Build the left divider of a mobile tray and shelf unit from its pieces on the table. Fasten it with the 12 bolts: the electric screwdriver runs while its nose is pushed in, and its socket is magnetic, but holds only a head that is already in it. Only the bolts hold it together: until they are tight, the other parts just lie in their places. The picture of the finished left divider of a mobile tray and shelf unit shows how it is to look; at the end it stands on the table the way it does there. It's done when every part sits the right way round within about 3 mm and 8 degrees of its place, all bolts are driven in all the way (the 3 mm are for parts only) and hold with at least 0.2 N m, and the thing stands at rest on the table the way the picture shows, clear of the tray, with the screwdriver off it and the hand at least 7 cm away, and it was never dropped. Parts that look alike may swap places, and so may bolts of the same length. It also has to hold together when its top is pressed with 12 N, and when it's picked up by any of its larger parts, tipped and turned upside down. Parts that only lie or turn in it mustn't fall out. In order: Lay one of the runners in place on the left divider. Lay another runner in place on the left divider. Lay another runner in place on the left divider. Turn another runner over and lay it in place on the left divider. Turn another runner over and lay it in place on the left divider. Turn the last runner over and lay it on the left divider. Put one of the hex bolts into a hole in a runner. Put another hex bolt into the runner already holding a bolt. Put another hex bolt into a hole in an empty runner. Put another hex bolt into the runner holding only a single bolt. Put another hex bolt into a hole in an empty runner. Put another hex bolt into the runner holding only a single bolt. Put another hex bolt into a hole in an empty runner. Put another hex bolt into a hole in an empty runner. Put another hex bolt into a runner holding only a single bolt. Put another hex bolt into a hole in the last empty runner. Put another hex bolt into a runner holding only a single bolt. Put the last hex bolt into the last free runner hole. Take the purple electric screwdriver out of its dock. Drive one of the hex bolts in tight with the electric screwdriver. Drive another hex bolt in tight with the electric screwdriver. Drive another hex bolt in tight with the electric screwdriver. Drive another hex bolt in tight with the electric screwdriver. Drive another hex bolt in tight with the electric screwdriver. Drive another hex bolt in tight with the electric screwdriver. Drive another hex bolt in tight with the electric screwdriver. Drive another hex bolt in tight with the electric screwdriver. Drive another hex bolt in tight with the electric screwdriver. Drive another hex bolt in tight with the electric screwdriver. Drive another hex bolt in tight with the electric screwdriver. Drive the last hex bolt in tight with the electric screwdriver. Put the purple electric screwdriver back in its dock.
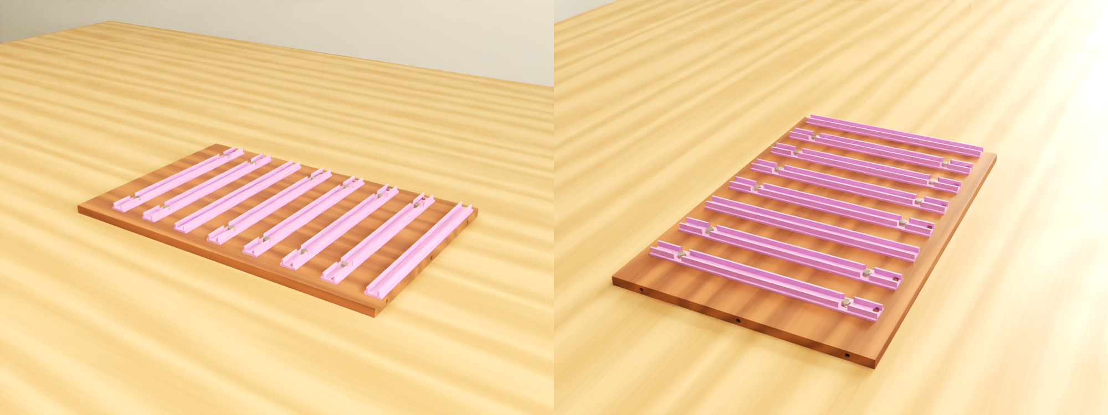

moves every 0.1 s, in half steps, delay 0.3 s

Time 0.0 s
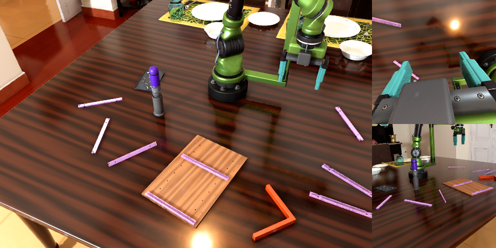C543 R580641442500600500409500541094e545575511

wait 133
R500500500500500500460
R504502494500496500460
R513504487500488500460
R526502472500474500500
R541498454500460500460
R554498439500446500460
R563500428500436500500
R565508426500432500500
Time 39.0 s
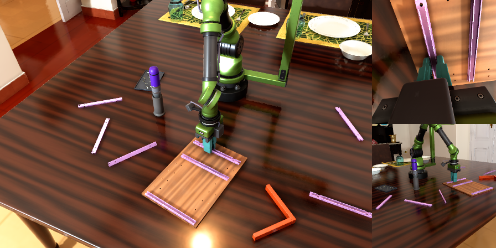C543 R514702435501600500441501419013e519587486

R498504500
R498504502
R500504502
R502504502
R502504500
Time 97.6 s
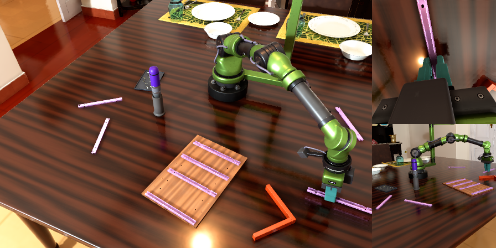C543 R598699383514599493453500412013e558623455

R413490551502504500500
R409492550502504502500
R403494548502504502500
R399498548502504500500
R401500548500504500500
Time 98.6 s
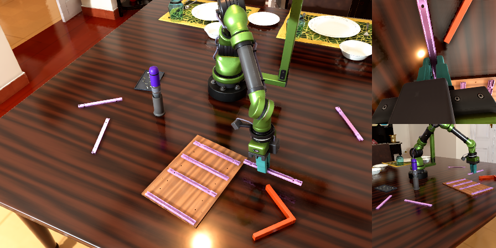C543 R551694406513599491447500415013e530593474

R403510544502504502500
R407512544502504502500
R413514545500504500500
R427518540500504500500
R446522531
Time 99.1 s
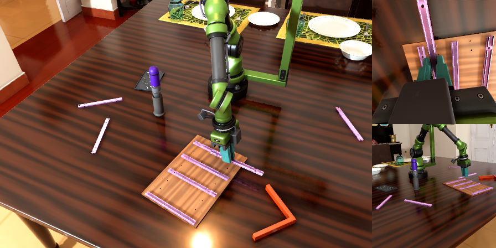C543 R526695418513599492444500417013e519589483

R469522520
R485518511
R496512506
hold
hold
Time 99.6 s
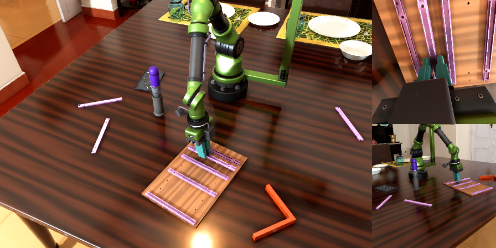C543 R509700427513599491442500418013e512589487

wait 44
R500502500
R502504502
R502506502
R502506502500502500500
R500506500
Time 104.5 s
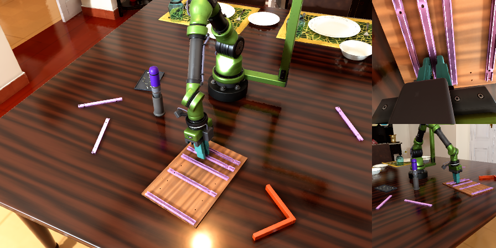C543 R508701428512599491442500418013e511589486

R500504500
R500504500
hold
R502504502
hold
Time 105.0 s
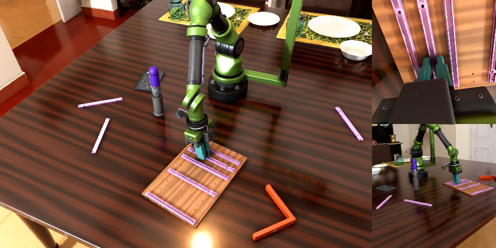C543 R508703428512599491441500419013e511590486

hold
R502502500
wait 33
R502502500500500498515
R502502500500500498508
hold
hold
hold
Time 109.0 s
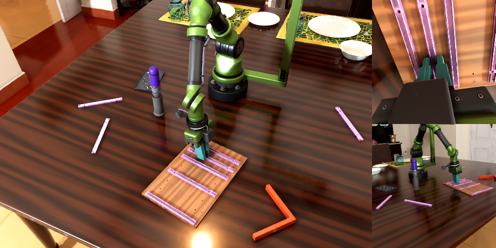C543 R508703428512599491441500419013e511590486

R500500500500500500494
R500496500500500500509
R500486500
R498478498
R498482498
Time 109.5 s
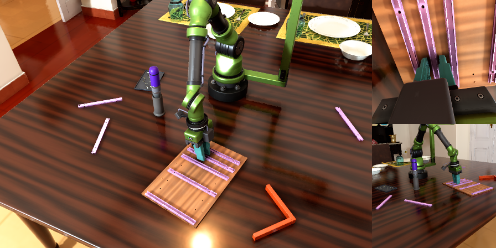C543 R509703428513599491441500419021e511590486

R500492500
hold
hold
hold
hold
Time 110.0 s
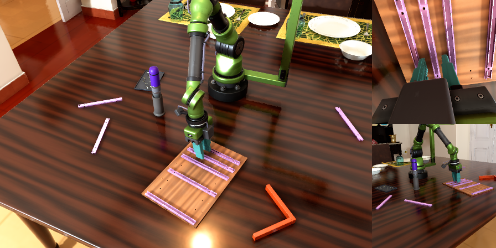C543 R508700428513599491441500419030e512588488

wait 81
R502496500502500500500
R508492502502498502500
R521488509504498506500
R539484518507496510500
R558482528513492517500
R574480533517490523500
R584484535516486527500
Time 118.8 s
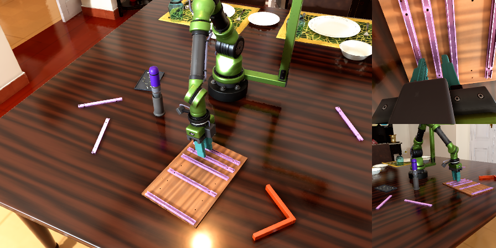C543 R511698429511599493442500418030e514587488

R590488538516482527500
R592492538514480527500
R594496538512478525500
R592496538512474525500
R588494538510470525500
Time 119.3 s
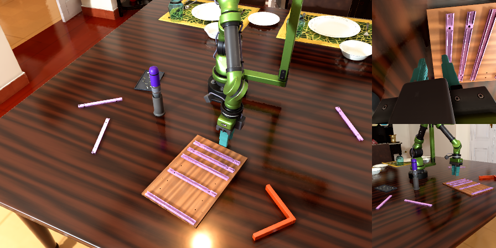C543 R530694437490599506452500413030e531582490

R590494538509466523500
R594496542507464522500
R597498544505462522500
R598500542503460520500
R596498540501456518500
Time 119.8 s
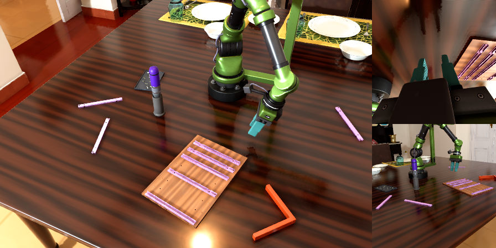C543 R554692448465593509475500403030e545583489

R596496538499450518500e560520496
R598496536497446518500e553526487
R598498538495446516500e549532481
R598500542495442514500e551536481
R598504542495438512500e553540483
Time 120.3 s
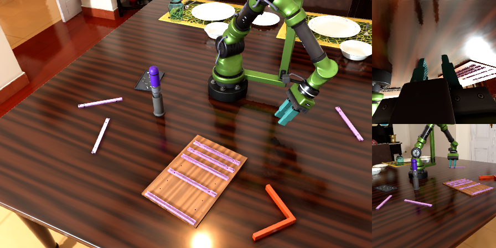C543 R580691459447584492515500401030e561587487

R598508538493436510500e555544487
R598510532494432508500e553548487
R600508532494430506500e546556477
R600508534494428504500e540568466
R598510534494426502500e536578462
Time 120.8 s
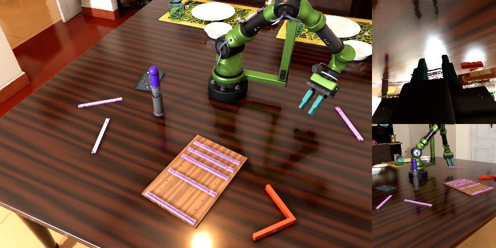C543 R606692469450576459564500423030e576598483

R596516536494426500500e532586462
R584520533494434500500e528582468
R566524528496444500500e519570477
R547522521498460498500e511550485
R527516514498476498500e505532490
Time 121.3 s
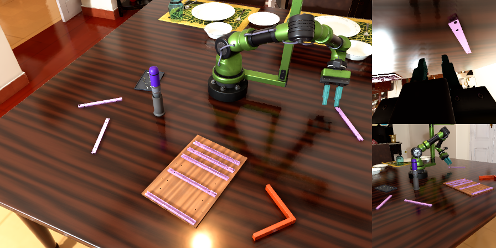C543 R632694479485572432598501479030e587616475

R514508505498488500500
hold
hold
hold
hold
